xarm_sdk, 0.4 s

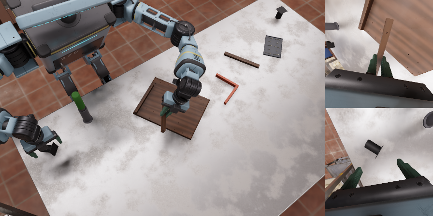R 431 -341 868, -1 2 -100, 1 100 2, 100. L 587 151 867, -17 -46 -87, 61 65 -46, 12. Base. Camera 1039 -201 1961, -39 29 -88, 59 81 1
right.set_servo_cartesian([431.2, -340.9, 868.2, 178.8, -0.6, 179.5])
right.set_gripper_position(773)
left.set_servo_cartesian([586.6, 151.2, 866.9, -152.2, 9.6, 141.6])
left.set_gripper_position(94)
base.move(0.0, 0.0, 0.0)

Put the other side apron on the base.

right.set_servo_cartesian([428.9, -349.8, 865.5, 179.6, -0.5, 179.4])
left.set_servo_cartesian([642.8, 227.6, 844.3, -169.5, 5.5, 126.8])
left.set_gripper_position(0)
